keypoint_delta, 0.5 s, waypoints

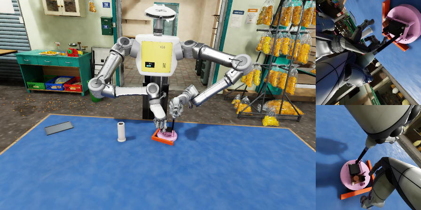R 36 572 889, -7 99 12, 47 14 -87, 43, tips 12 10 131, 16 91 132, 7 47 80, -11 43 71. L 130 442 819, 5 13 -99, 99 -14 3, 0, tips 19 -52 133, 17 -66 134, 7 -41 78, -10 -36 72. Base. Camera 628, 2 43 90, 100 -5 0

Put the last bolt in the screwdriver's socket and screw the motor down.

R500500500502501496498500504t500500500i501500500m500500500 L501501501504502500495503500t499498499i500502500m500498498r500496494 B500500500
